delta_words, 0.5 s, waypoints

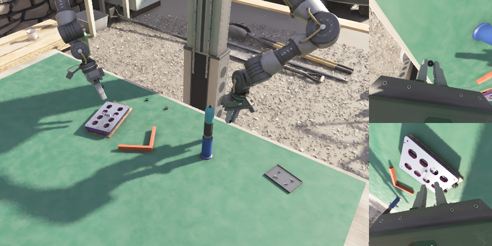R -332 823 1193, 36 90 -26, -42 40 81, 20. L 200 848 1078, -15 98 10, -93 -11 -34, 15. Base. Camera 926, 1 63 78, 100 -2 0

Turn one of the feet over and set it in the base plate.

R left 22 up 19 away 42 tipnear 35 ccw 34 tipright 3 L left 88 up 29 away 88 tipaway 1 cw 31 tipleft 21 close 4
